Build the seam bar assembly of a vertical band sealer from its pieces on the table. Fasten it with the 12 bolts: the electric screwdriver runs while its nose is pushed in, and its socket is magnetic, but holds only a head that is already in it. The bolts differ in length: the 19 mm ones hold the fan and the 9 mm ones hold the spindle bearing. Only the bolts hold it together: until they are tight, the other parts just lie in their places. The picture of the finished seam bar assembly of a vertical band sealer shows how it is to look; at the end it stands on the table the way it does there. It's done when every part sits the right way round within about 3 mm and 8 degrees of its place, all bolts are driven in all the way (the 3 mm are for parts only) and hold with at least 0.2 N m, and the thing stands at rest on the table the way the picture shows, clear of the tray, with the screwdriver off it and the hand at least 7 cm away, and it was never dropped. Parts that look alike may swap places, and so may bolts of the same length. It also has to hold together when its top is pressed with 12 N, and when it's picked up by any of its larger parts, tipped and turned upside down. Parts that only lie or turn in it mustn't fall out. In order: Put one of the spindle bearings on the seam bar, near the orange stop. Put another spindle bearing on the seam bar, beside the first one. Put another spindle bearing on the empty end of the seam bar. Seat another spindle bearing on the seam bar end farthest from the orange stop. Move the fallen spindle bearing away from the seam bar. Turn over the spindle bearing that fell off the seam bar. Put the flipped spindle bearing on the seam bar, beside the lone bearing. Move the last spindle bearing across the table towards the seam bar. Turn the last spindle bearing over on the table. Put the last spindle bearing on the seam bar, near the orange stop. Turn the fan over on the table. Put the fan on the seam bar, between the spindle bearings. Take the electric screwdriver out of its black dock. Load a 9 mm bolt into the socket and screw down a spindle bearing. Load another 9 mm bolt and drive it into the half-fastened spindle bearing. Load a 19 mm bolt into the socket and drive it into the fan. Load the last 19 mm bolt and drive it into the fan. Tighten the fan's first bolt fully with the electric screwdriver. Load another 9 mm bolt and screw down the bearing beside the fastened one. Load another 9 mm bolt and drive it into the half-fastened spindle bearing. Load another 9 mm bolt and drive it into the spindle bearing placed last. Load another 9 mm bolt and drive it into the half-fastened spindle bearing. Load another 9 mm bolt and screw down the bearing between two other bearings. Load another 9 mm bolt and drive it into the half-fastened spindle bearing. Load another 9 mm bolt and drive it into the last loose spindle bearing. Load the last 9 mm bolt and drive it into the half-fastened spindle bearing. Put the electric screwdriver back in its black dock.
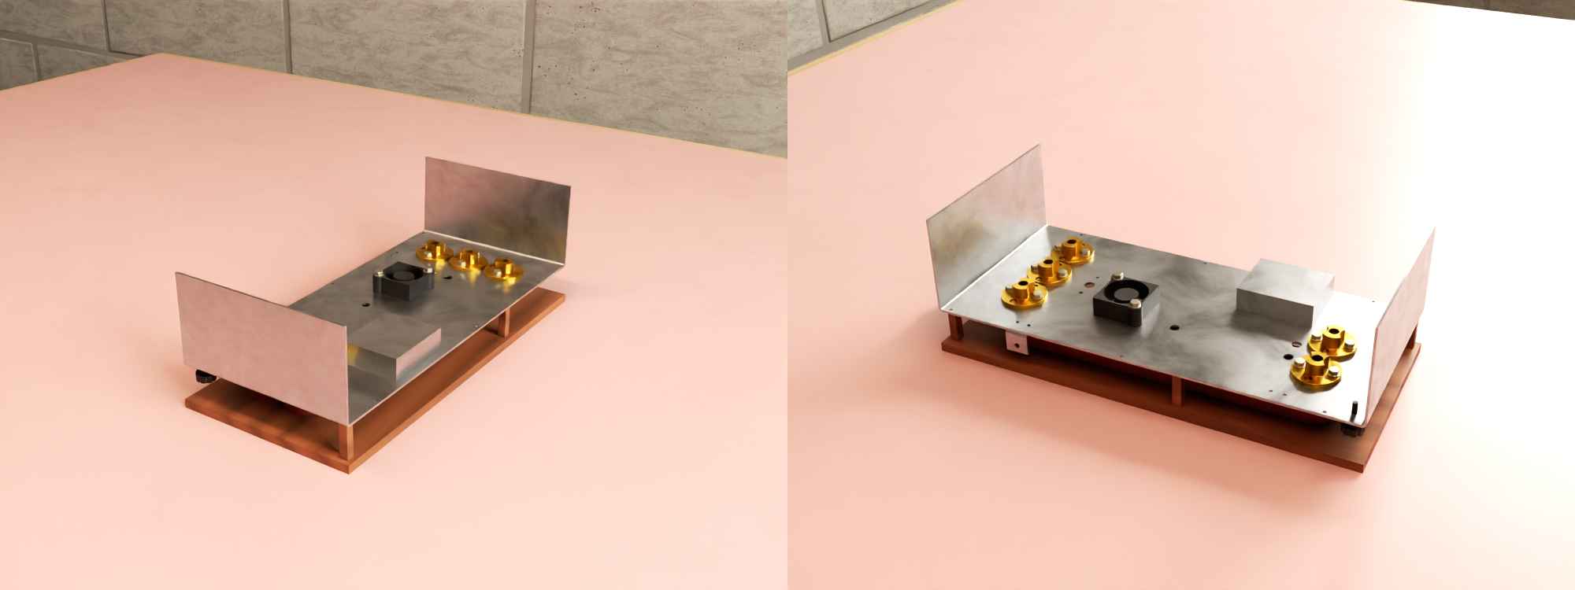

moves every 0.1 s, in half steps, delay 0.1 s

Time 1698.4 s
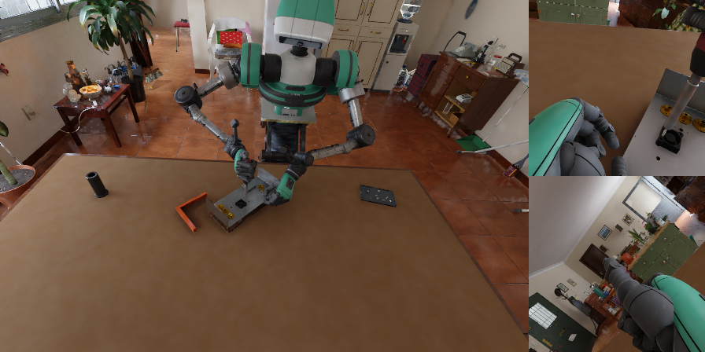C542 R514629396588491453452488413000t567594580i522538570m505532559r489531558l472540570e429626502 L518678407429570499498499600002t518465606i518440608m506457574r490460566l479461559e623645479

hold
hold
hold
hold
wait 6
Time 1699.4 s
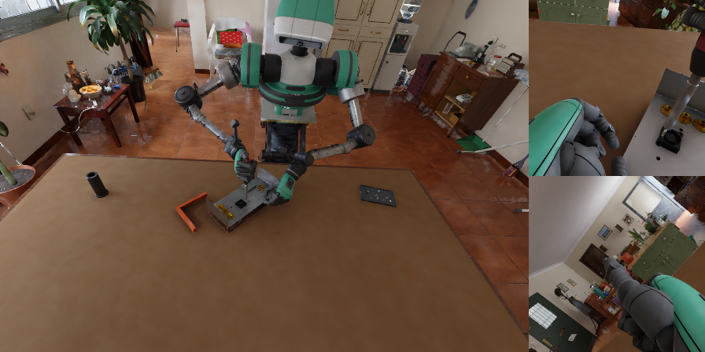C542 R514629396588491453452489413000t567594580i522538570m505532559r489531558l472540570e429626502 L518678407429570499498499600002t518465606i518440608m506457574r490460566l479461559e623645479

hold
hold
hold
hold
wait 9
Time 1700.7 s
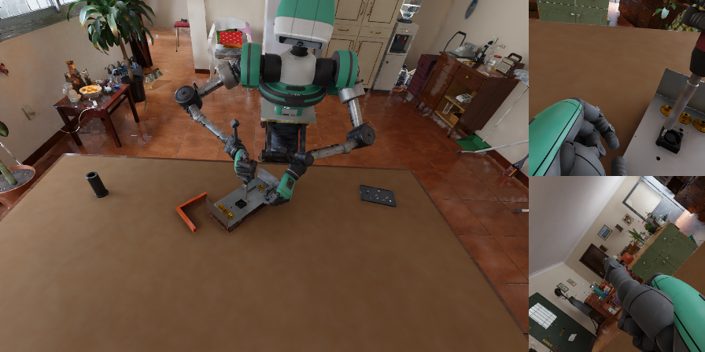C542 R514629396588491453452489413000t567594580i522538570m505532559r489531558l472540570e429626502 L518678407429570499498499600002t518465606i518440608m506457574r490460566l479461559e623645479

hold
hold
hold
hold
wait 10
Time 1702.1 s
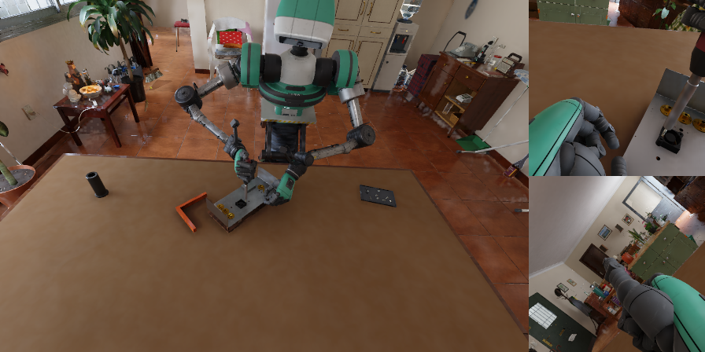C542 R514629396588491453452489413000t567594580i522538570m505532559r489531558l472540570e429626502 L518678407429570499498499600002t518465606i518440608m506457574r490460566l479461559e623645479

hold
hold
hold
hold
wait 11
